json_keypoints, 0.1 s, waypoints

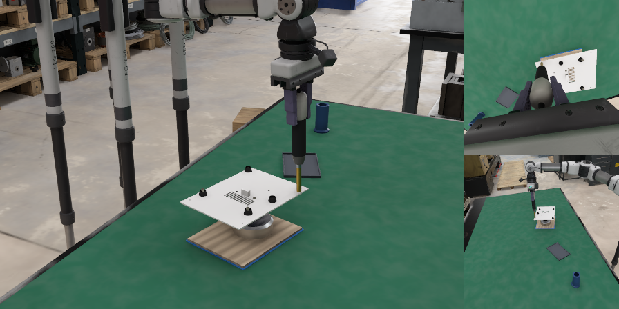R 753 -401 269, 5 3 -100, -25 -97 -4, 34. Base. Camera 1157 -1437 670, -43 81 -40, 88 47 -1
{"arm": {"points": [747.9, -404.9, 388.4, 760.0, -374.7, 269.8, 746.8, -427.1, 267.4]}, "base": [0.0, 0.0, 0.000]}

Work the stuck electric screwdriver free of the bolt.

{"arm": {"points": [748.2, -405.0, 376.8, 757.0, -377.6, 258.2, 746.2, -420.8, 255.8]}, "base": [-0.1, 0.0, 0.000]}
